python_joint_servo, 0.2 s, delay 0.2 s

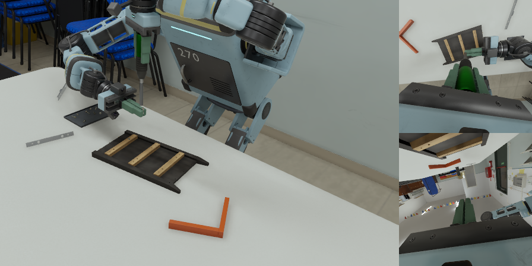R joints 89 33 -76 104 -42 24 -75, 471 71 906, -1 100 -8, -100 -1 1, 2. L joints 144 23 -85 93 112 -103 53, 477 80 1077, 0 0 -100, -34 -94 0, 31. Torso joints 347. Base. Camera 1222 830 1461, -70 -51 -50, -62 78 8
right.servo_j([1.561, 0.576, -1.334, 1.812, -0.741, 0.416, -1.302])
right.gripper.move(0.002)
left.servo_j([2.521, 0.409, -1.475, 1.628, 1.963, -1.791, 0.933])
left.gripper.move(0.031)
torso.move(0.347)
base.move(0.000, 0.000, 0.000)

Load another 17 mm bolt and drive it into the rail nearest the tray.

right.gripper.move(0.000)
left.servo_j([2.516, 0.421, -1.474, 1.657, 1.963, -1.785, 0.948])
left.gripper.move(0.000)
